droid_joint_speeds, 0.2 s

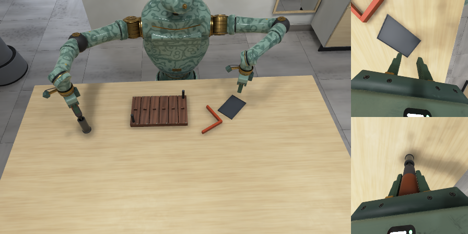R joints 123 58 -98 63 -128 124 21, 590 -496 193, 0 -1 -100, -86 -51 0, 34. L joints 144 74 -125 127 -114 103 -93, 426 337 124, 0 0 -100, -94 33 0, 40. Torso joints 182. Base. Camera 1361 -21 1190, -58 0 -82, 2 100 -1

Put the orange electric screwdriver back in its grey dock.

[-0.17, 0.04, 0.07, 0.05, 0.06, -0.18, 0.12, 1.00, 0.00, 0.00, 0.00, 0.00, 0.00, 0.00, 0.00, 0.63, 0.000, 0.000, 0.000, 0.00]
